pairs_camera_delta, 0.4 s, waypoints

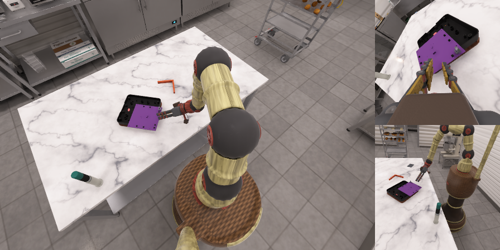R -169 -66 1048, -81 17 56, 46 -41 78, 26. Base. Camera 989, 0 -48 -88

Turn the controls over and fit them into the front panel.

position x=+13 y=+10 z=+18 rotation rx=-19.2 ry=-5.7 rz=+17.2 | base forward=+0 left=+0 turn_left=+0.0
